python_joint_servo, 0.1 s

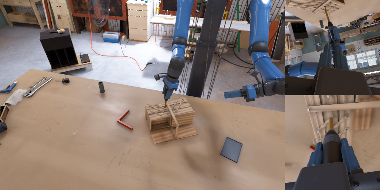R joints -3 27 77 -10 -104 -124, 599 -222 261, 1 -17 -99, 82 57 -9, 34. L joints 7 37 57 63 -102 62, 632 91 359, -4 -88 -47, 88 -25 40, 10. Torso joints 841. Base. Camera 1379 -141 948, -72 -21 -67, -27 96 -1
right.servo_j([-0.060, 0.479, 1.336, -0.171, -1.809, -2.170])
right.gripper.move(0.034)
left.servo_j([0.130, 0.644, 1.001, 1.093, -1.772, 1.083])
left.gripper.move(0.010)
torso.move(0.841)
base.move(0.000, 0.000, 0.000)

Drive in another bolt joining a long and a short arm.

right.servo_j([-0.059, 0.476, 1.326, -0.171, -1.798, -2.169])
right.gripper.move(0.000)
left.servo_j([0.129, 0.646, 0.997, 1.092, -1.770, 1.081])
base.move(0.000, 0.000, 0.001)
